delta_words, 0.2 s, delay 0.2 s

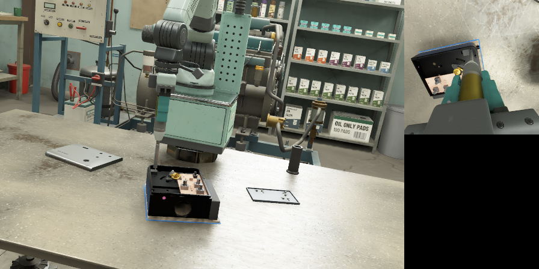R -77 275 1177, 0 100 1, -14 -1 99, 34. Camera 501, 4 26 97, 99 -14 0

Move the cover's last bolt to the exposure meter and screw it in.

R down 4 tipaway 0 close 10
